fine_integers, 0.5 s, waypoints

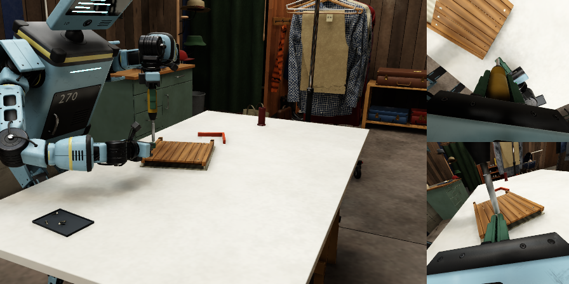R 505 -48 870, -3 99 -16, 100 3 0, 2. L 507 -39 1022, 0 0 -100, 64 -76 0, 34. Base. Camera 1361 -1259 1328, -43 86 -29, 89 45 2
50543,-4821,87034,-13063,-13415,-11118,175,50741,-3864,102238,29501,10773,-3,3409,0,0,0

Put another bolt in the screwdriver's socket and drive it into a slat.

50505,-4831,87062,-13043,-13404,-11136,0,50741,-3864,101438,29429,10893,27,2453,33,19,-6
